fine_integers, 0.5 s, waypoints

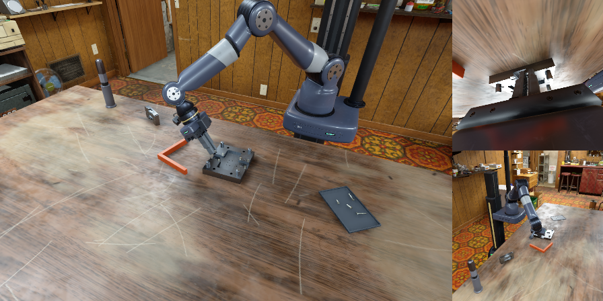R 483 -273 792, -2 57 -82, -100 -4 1, 6. Base. Camera 1113 52 1318, -74 -32 -60, -41 91 2
48258,-27265,79209,-19148,18498,6012,603,0,0,0

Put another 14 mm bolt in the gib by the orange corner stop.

48286,-27214,79154,-19145,18500,6025,2103,1,-2,0
